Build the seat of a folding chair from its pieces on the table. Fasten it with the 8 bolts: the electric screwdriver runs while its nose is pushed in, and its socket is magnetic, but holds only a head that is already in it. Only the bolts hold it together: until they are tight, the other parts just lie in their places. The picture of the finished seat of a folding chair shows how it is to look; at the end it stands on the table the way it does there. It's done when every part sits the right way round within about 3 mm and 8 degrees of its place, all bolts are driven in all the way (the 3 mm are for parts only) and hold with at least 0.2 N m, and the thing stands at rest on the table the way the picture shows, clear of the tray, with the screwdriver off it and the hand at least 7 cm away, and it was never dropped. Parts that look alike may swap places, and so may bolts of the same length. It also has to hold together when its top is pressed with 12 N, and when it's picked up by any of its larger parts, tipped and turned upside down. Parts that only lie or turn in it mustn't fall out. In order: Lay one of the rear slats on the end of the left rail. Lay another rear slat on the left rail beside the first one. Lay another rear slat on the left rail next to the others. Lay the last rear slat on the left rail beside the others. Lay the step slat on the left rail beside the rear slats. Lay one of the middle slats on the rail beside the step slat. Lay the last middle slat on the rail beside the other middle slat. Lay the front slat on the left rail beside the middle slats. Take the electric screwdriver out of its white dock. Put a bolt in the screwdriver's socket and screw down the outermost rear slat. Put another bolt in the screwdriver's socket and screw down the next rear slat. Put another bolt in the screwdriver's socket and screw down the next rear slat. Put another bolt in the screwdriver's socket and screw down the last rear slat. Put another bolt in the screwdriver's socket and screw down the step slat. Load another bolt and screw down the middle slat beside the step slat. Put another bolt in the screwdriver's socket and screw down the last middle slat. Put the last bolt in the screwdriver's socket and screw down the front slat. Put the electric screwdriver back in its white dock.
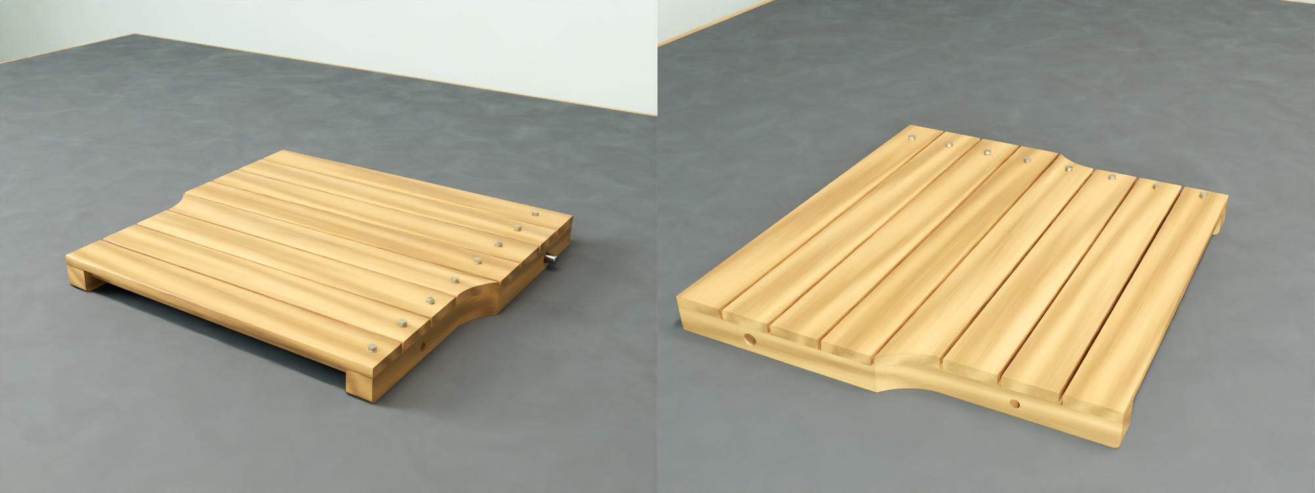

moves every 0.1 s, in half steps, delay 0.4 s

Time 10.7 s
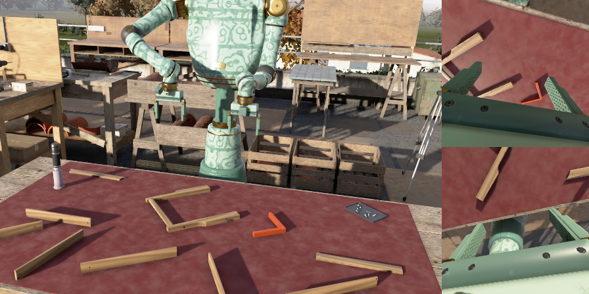C520 R442633698501600503404500529110e397547742 L526641682503600495597496477110e554587747

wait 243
L496498499
L487496490497502503500
L468492478491504505500e506496479
L449486466488508508500e512494464
L433480458485510511500e513490451
L422480453482512512500e517484442
L418482452481512514500e520478435
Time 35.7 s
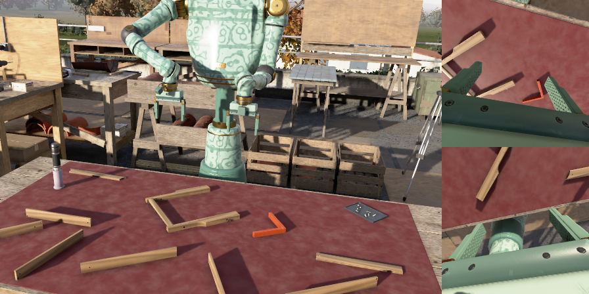C520 R442633698501600504404500529110e397547742 L521640679501600491597497475110e555587745

L426488455484512513500e522472429
L442494457485510511500e528466425
L464504455485506509500e533460425
L489512452486504507500e536454426
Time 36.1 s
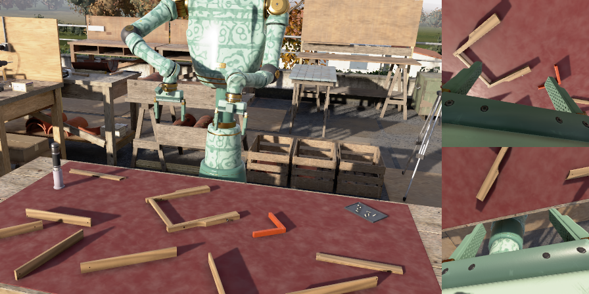C520 R442633698501600503404500529110e397547742 L507637669492598480595501468110e558583733

L515518446488498504500e537450431
L542518439488494502500e536448437
L562516432489490500500e538448444
L576510429489486500500e535448450
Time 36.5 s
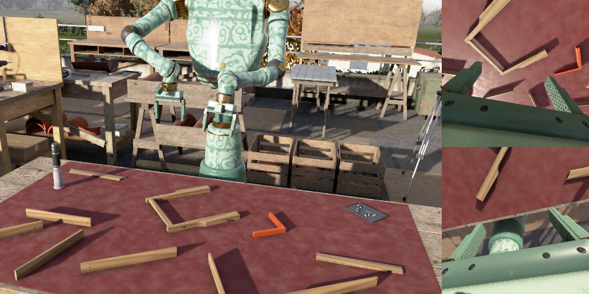C520 R442633698501600503404500529110e397547742 L499639658486594469593502463110e564574716

L580504431490486498500e534454460
L577498438492488499500e527460470
L566494449492488499500e523466479
L547492463494492500500
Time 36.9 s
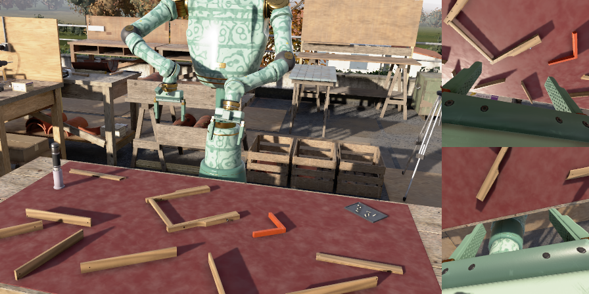C520 R442633698501600504404500529110e397547742 L512642643490591460596498471110e571563704

L528496479496496500500e510486491
L511498494
L503498499
hold
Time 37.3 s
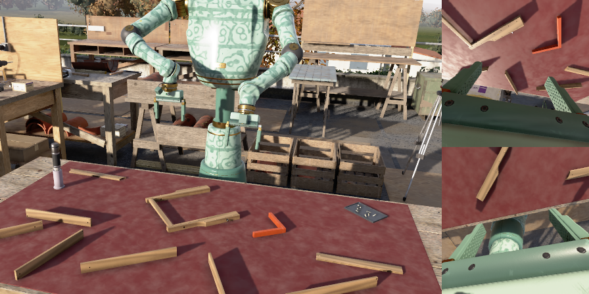C520 R442633698501600504404500529110e397547742 L524641633493589455597496478110e576556699

hold
hold
R498500495498500499500
R492506473493500501500
R482514439484502502500
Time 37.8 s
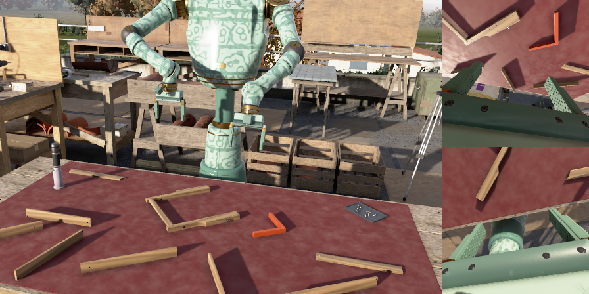C520 R442633698501600504404500529110e397547742 L526641632493589454598496479110e577555698

R469520406476502501500
R453520386469502502500
R440518381465500507500
R433516389466500510500
R432510406470500510500
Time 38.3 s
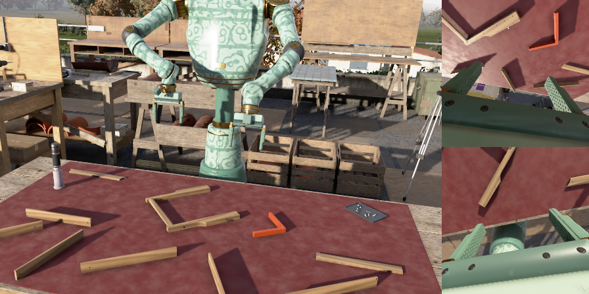C520 R439635689500600495405502530110e400548740 L526641632493589454598496479110e577555698

R440506430475500509500
R456502454481498510500e514514502
R475500477
hold
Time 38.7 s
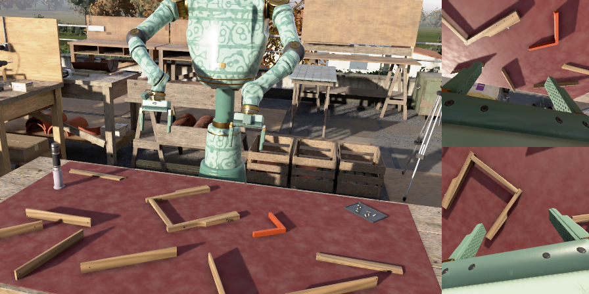C520 R427640664496596473404504529110e406551737 L526641632493589454598496479110e577555698

hold
hold
hold
B500500501
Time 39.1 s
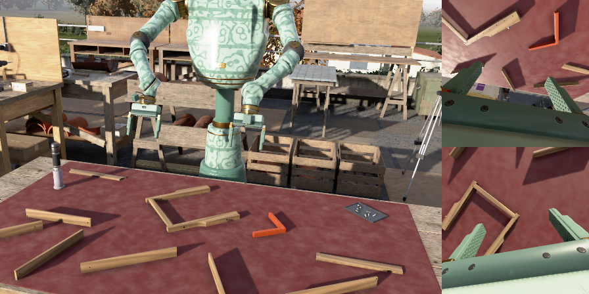C520 R419640655491592463404502528110e408553737 L526641632493589454598496479110e577555698

B499497509
R500500500 B498493522
B497489535
B497484547
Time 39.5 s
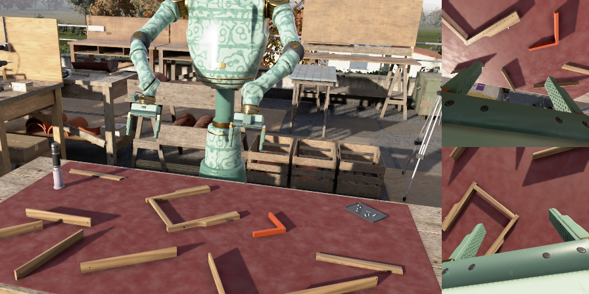C520 R419640655491592463404502528110e408553737 L526641632493589454598496479110e577555698

B496481559
B495479566
B495477570
R499498502 B495476572
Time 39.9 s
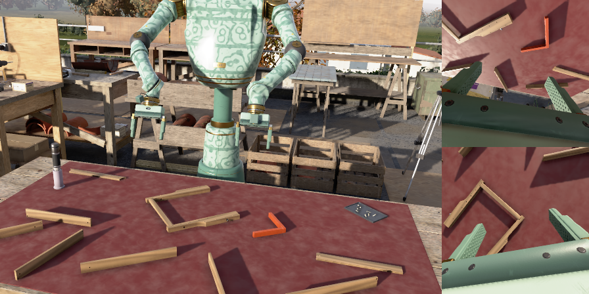C520 R430640647496592462401502516110e409553729 L539641638499589454600496491110e580555708

B495477570
B496479565
B496482557
B497485547
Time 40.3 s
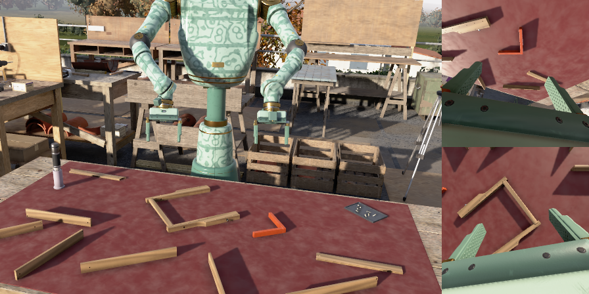C520 R448640639503592462400502497110e412553714 L557641650508589455599496510110e585555729

B498489534
B498493520
hold
hold
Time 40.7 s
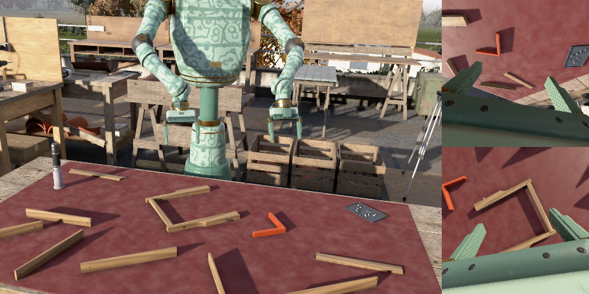C520 R466640634510592463402502480110e418553701 L572641664516589457596496527110e585555747

hold
hold
hold
hold
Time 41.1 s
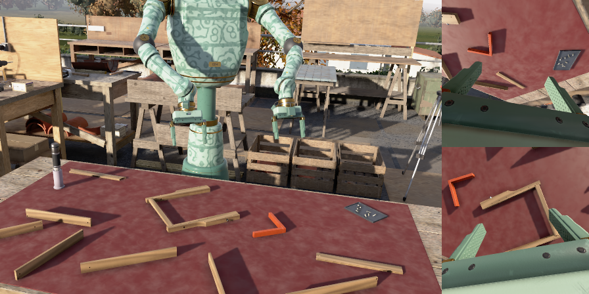C520 R470640633511592463403502476110e419553699 L574641667517589457595496531110e585555750

hold
hold
hold
hold
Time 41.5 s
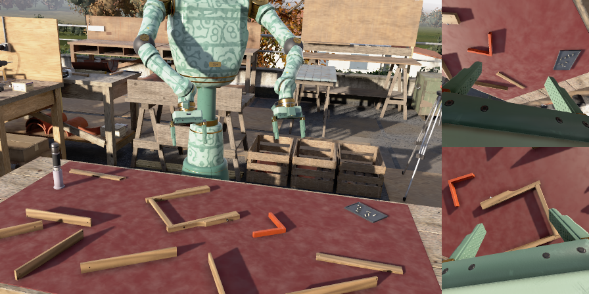C520 R470640633511592463403502476110e419553699 L574641667517589457595496531110e585555750

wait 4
Re493506497 L500498500e508506501
hold
Re489508496 L499498502e512510503
R500496500
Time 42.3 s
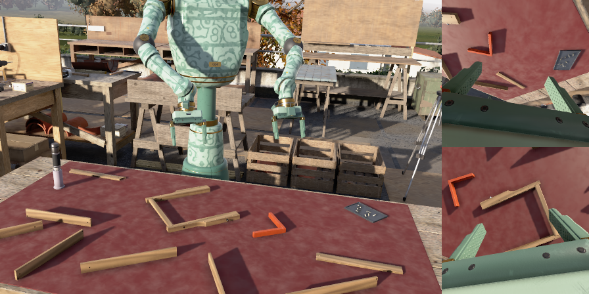C520 R470640633511592463403502476110e419553699 L574641667517589457595496531110e585555750

Re487510495 Le512514503
hold
R499500502e486512492 Le514516503
Re484512491 Le516516502
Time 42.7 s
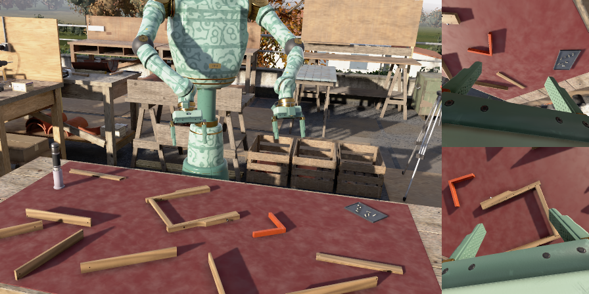C520 R470640633511592463403502476110e417555698 L574641667517589457595496531110e587557751

Re483516493 Le516520504
Re488512493 Le514516502
Re488514493 Le514518502
Re488516493 L500498500e514520502
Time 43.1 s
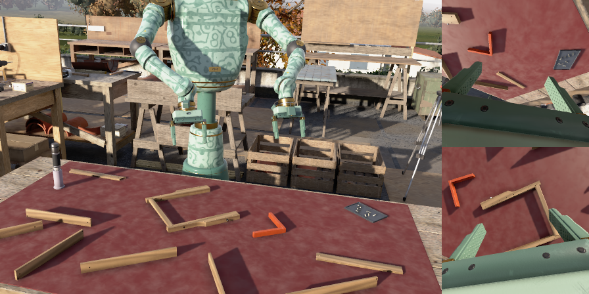C520 R470640633511592463403502476110e414557697 L574641667517589457595496531110e590560751

Re486516492 Le514520502
Re486518492 Le514520502
R500498500e488518493 Le514522502
Re488518493 Le514522502
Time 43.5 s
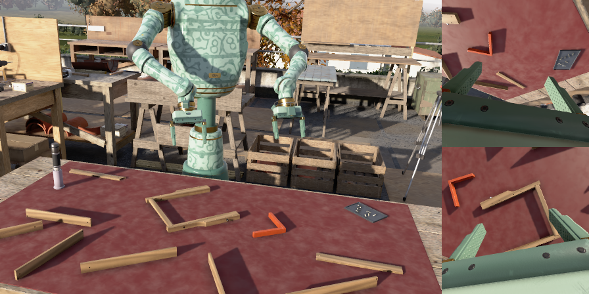C520 R470640633511592463403502476110e411560695 L574641667517589457595496530110e593564752

Re488520493 Le514524502
Re488520493 Le514524502
Re488520493 Le513524499
Re488522493 Le513526499
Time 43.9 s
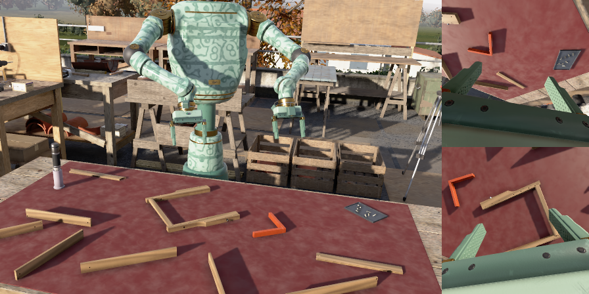C520 R470640633511592463403502476110e408564694 L574641667517589457595496531110e596569752

R500498500e489522491 Le513526499
Re490520492 Le513526499
Re490522492 Le513526499
Re490524492 Le512526496
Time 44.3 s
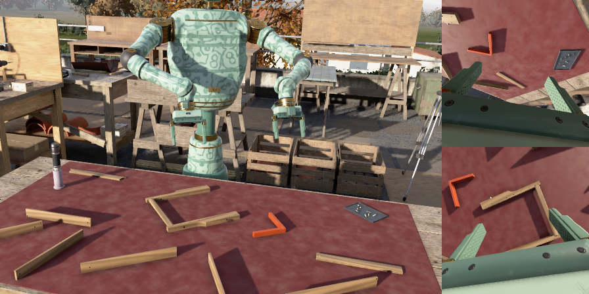C520 R470640633511592463403502476110e406569692 L574641667517589457595496531110e599575753

Re490524492 Le512526496
Re490524492 Le512528496
Re493522491 Le512526496
Re493522491 Le513526494
